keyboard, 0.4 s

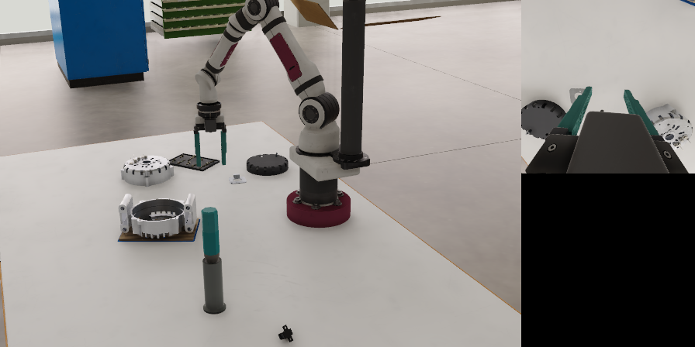R -160 713 1938, -1 100 -4, -99 -1 -14, 60. Camera 1561, -1 36 93, 100 2 0

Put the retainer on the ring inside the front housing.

> d55 f19 w39 i1 e6
